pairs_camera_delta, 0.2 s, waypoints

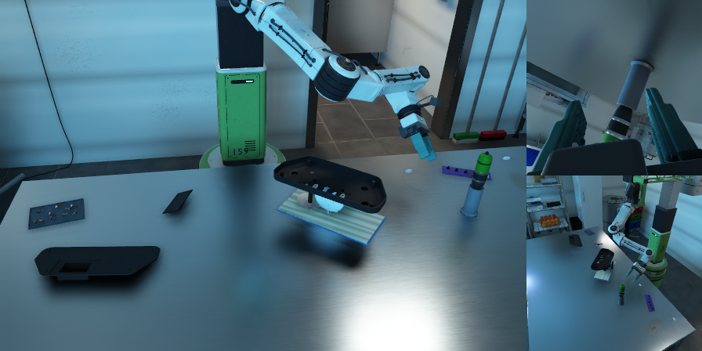R 485 -60 1406, 29 91 -29, 58 8 81, 60. Base. Camera 844, 0 -84 -55

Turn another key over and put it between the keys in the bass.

position x=-2 y=-5 z=+36 rotation rx=+1.5 ry=+14.0 rz=-4.0
